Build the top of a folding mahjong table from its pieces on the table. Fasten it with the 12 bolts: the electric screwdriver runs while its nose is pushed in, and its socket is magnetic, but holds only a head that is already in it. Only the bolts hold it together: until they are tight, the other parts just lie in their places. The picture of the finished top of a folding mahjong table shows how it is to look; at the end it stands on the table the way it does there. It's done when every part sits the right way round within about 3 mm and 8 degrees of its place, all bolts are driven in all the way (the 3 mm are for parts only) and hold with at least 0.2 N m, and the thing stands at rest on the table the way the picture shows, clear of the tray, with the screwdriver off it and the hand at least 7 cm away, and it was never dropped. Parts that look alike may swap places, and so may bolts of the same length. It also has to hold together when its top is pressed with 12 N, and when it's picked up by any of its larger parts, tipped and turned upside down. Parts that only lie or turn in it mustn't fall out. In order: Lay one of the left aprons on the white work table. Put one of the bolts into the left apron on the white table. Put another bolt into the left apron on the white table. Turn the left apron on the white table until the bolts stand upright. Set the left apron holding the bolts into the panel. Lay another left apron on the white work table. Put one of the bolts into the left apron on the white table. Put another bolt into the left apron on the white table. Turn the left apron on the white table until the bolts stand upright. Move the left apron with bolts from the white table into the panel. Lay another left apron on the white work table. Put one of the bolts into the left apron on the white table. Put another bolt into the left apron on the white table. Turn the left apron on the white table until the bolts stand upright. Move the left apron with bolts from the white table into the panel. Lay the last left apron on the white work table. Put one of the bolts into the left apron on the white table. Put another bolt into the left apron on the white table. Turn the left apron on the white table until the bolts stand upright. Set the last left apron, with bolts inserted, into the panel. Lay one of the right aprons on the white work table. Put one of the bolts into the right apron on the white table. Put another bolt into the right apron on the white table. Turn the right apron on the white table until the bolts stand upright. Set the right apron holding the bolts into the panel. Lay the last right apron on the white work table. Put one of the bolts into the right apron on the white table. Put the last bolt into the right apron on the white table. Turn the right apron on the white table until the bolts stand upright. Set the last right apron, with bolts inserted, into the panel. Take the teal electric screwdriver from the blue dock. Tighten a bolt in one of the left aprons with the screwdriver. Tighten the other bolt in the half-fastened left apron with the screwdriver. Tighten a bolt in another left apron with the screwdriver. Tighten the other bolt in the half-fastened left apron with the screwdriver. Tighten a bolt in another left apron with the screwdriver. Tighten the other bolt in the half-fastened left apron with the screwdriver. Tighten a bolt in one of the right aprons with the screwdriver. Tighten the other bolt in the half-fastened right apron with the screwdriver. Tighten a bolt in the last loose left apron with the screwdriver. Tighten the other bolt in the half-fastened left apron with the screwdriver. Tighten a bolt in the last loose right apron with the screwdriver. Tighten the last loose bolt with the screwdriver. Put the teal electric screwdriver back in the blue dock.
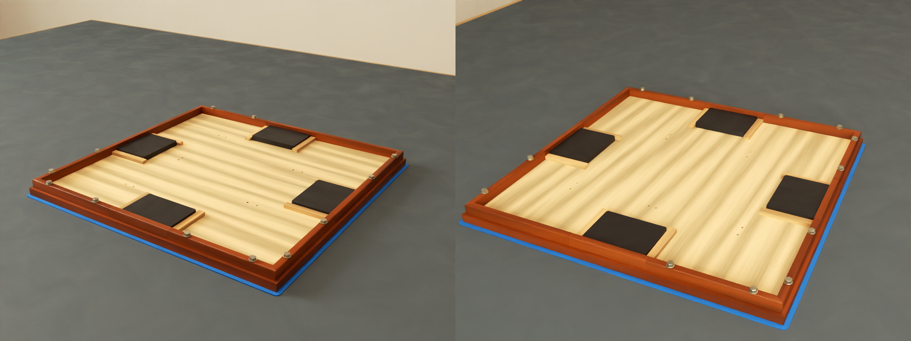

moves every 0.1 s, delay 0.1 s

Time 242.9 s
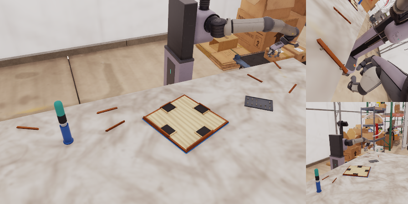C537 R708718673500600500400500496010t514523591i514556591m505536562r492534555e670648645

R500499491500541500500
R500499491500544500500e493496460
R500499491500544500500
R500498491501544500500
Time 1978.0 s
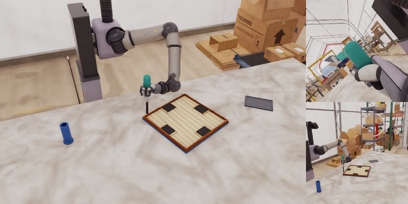C537 R491676505463490408408491538000t530549589i516528565m504526564r493523560e523635589

R499498501
hold
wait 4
Rm500512482
hold
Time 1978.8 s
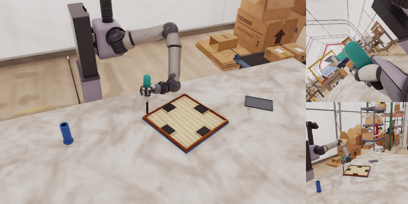C537 R491676505463489408408491538000t530549588i516528565m505526563r493523560e523635589

Rt499511493
hold
R499500500
R499502500
R499503500t499511494
R499505500
hold
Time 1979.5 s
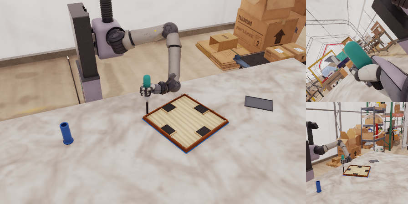C537 R491676505463490408408491538000t530550588i516528565m505526563r493523560e523635589

hold
hold
R499502500
R499503500
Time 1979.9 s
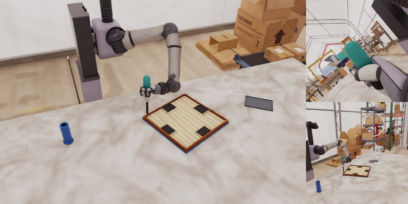C537 R490677505463490408408491538000t530549589i516528565m505526563r493523560e523635588

hold
hold
R500503501
Rr499511479
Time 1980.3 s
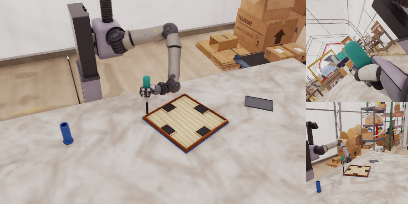C537 R490677504463490408408491538000t531549589i516528565m505526563r493523560e523635588

hold
Rt498512493
R499503501
hold
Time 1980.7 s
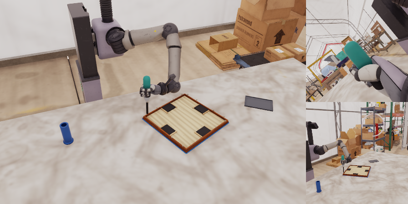C537 R490678505463490408408491538000t530549589i516528565m505526563r493523560e523636588

Ri500508477
R500503501
hold
R500503501
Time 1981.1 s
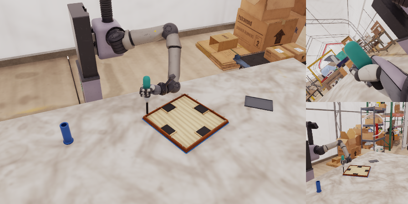C537 R490678505463490408408491538000t530549589i516528565m505526563r493523560e523636588

hold
hold
hold
R499503501
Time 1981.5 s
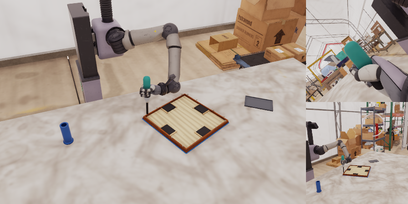C537 R490678505463490408408491538000t530549589i516528565m505526563r493523560e523636588

hold
hold
R500503501
hold
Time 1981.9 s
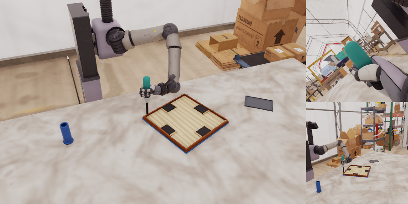C537 R490678505463490408408491538000t530549589i516528565m505526563r493523560e523636588

R500503501
Ri501508477
hold
hold
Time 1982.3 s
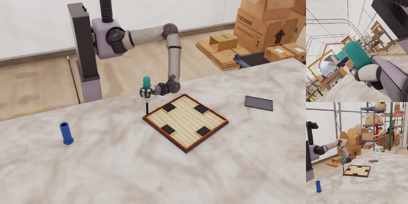C537 R490678505463490408408491538000t530549589i516528565m505526563r493523560e523636588

R500503501
hold
hold
R499503501
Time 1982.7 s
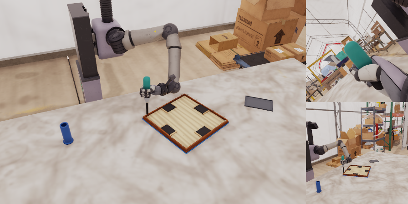C537 R490678505463490408408491538000t530549589i516528565m505526563r493523560e523636588

hold
hold
R500503501
hold
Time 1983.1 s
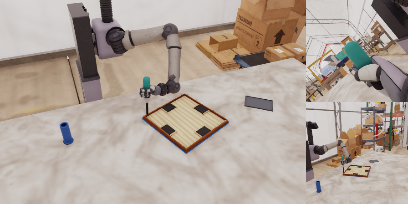C537 R490679505463490408408491538000t530549589i516528565m505526563r493523560e523636588

Rr500512480
hold
hold
R500503501i500508477
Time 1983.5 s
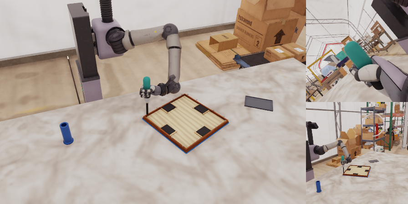C537 R490679505463490408408491538000t530549589i516528565m505526563r493523560e523636588

hold
Rm500513482
hold
hold
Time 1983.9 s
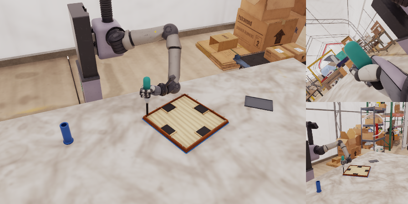C537 R490679505463490408408491538000t530549589i516528565m505526563r493523560e523636588

hold
hold
Rr499512480
R499502501
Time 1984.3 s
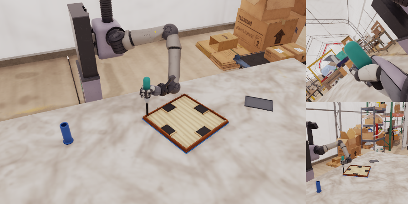C537 R490679504464490407408491537000t530549589i516528565m505526563r493523560e523637588

hold
R499503501
hold
R500503501i501508477
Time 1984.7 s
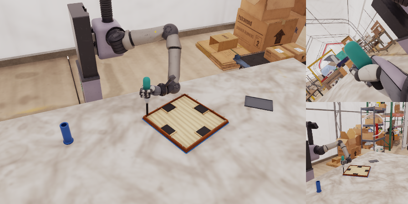C537 R490679504463490408408491538000t530549589i516528565m505526563r493523560e523636588

hold
hold
hold
hold
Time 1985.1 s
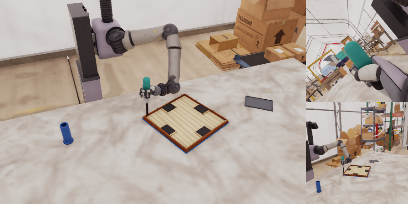C537 R490679504463491408408491538000t530549589i516528565m505526563r493523560e523636588

hold
hold
hold
Re498497490
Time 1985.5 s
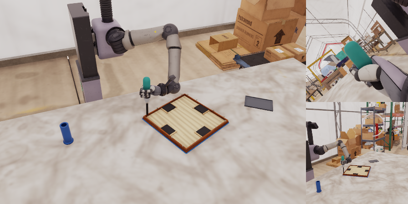C537 R490679504463491408408491538000t530549589i516528565m505526563r493523560e523636588

R500500501
R500498501
R500496502
R500496502
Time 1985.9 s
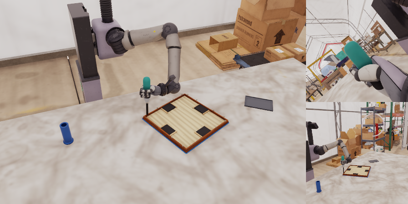C537 R490679504463491408408491538000t530549589i516528565m505526563r493523560e522634586

R500494502
R500492502t498512493
R500492502
hold
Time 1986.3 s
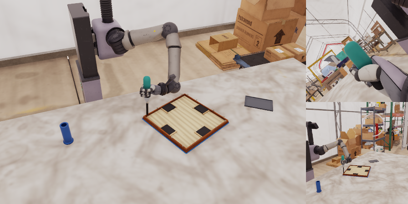C537 R491677505463489408408491538000t530549589i516528565m504526563r493523560e522633587

R499496501i500508477
hold
hold
hold
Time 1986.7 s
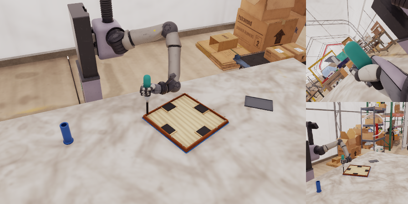C537 R491676505463489408408491538000t530549589i516528565m504526563r493523560e522633587

hold
hold
Ri501508477
hold
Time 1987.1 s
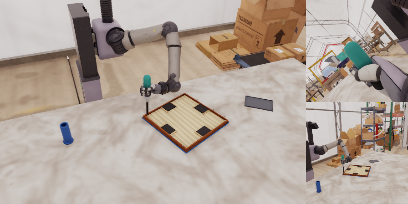C537 R491676505463489408408491538000t530549589i516528565m504526563r493523560e522633587

hold
hold
hold
hold
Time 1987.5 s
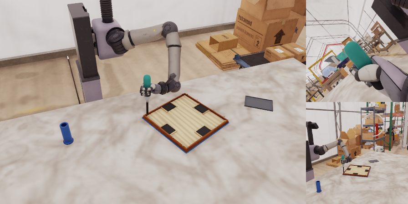C537 R491676505463489408408491538000t530549589i516528565m504526563r493523560e522633587

R499499501
R499500501
R499501501
R499502500
